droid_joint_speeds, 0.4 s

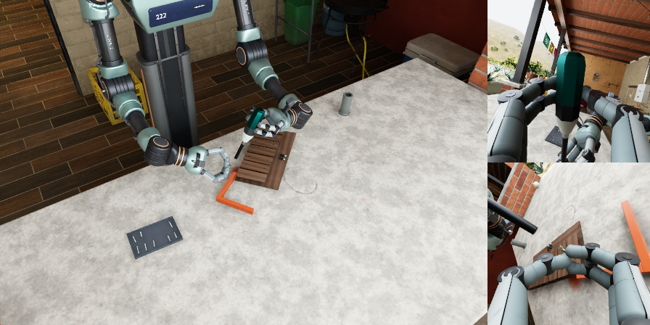R joints 1 4 85 68 -65 58, 518 -73 100, 41 81 -42, 42 -57 -70, 0, tips 0 -5 128, 12 4 129, -12 4 130. L joints 19 -3 60 112 -83 -2, 552 2 276, 18 -90 39, -97 -10 22, 27, tips 0 23 145, 12 -21 146, -12 -21 146. Torso joints 781. Base. Camera 1252 -496 964, -59 39 -70, 55 84 0

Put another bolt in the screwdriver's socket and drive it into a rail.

[-0.25, -0.15, 0.23, -0.19, 0.45, 0.02, 1.00, 0.000, 0.000, 0.000, 0.000, 0.000, 0.000, 0.000, 0.000, 0.000, 0.04, -0.04, -0.20, -0.01, -0.04, -0.16, 0.90, 0.000, 0.000, 0.000, 0.000, 0.000, 0.000, 0.000, 0.000, 0.000, 0.000, 0.000, 0.000, 0.000]
